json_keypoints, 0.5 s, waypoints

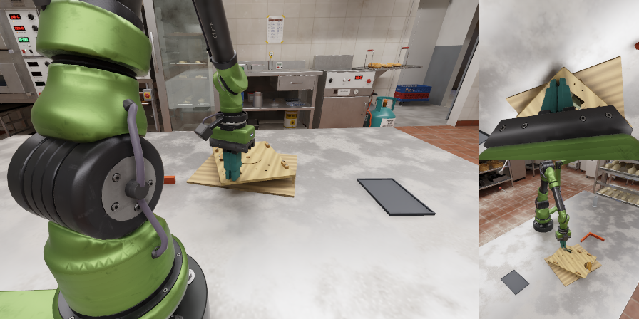R 308 -118 49, 0 1 -100, 48 88 1, 5. Camera -174 -122 314, 90 -2 -43, -3 -100 -1
{"arm": {"points": [307.3, -118.8, 169.0, 301.8, -129.0, 48.9, 313.8, -106.8, 49.1]}}

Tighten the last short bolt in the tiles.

{"arm": {"points": [309.9, -116.8, 168.0, 300.9, -125.4, 48.0, 319.4, -107.7, 48.1]}}
